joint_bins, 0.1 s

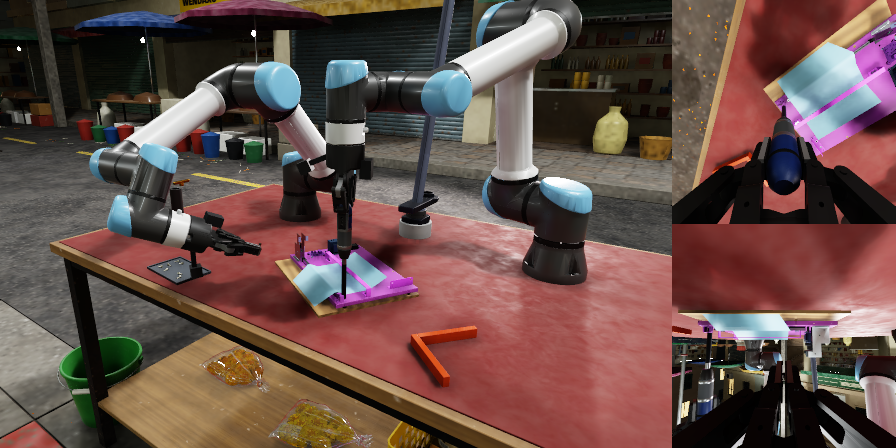R joints 3 48 67 52 60 15, 575 -137 101, -79 46 -40, -50 -86 0, 2. L joints 21 11 98 110 90 -46, 529 95 208, 0 -1 -100, -92 -39 0, 29. Camera 1262 600 482, -77 -55 -31, -58 81 0

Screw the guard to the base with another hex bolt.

128 128 128 128 128 128 3 128 128 128 128 128 131 0
